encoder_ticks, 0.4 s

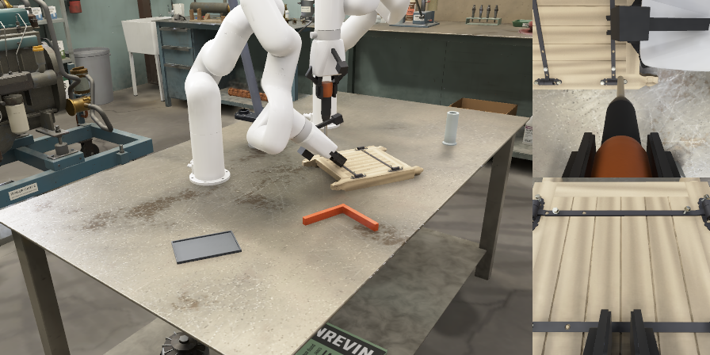R joints 51 32 -38 162 -48 -69 9, 374 -96 58, 38 65 -66, 86 -51 0, 14. L joints 152 -44 -75 115 -43 82 -120, 304 -48 250, 0 0 -100, -51 -86 0, 37. Camera 1088 -1303 596, -58 71 -39, 78 62 -3
2629,2414,1611,3894,1502,1268,2151,14,3777,1546,1200,3362,1564,2978,678,37

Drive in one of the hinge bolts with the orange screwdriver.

2628,2423,1615,3892,1506,1270,2151,14,3781,1550,1204,3371,1567,2968,691,0
